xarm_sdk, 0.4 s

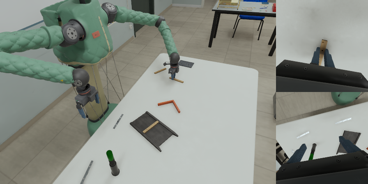R 476 -566 330, 0 1 -100, 0 100 1, 110. L 669 276 15, 0 0 -100, 18 98 0, 15. Camera 1070 -1028 1011, -40 65 -65, 88 46 -8
right.set_servo_cartesian([476.4, -565.5, 329.7, 179.6, -0.3, -179.8])
right.set_gripper_position(850)
left.set_servo_cartesian([668.8, 276.4, 15.1, -179.9, 0.0, 169.8])
left.set_gripper_position(117)

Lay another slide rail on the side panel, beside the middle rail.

right.set_servo_cartesian([494.5, -500.2, 300.4, 166.0, 3.7, -166.1])
right.set_gripper_position(345)
left.set_servo_cartesian([669.3, 274.6, 56.9, -179.4, 0.0, 170.5])
left.set_gripper_position(0)
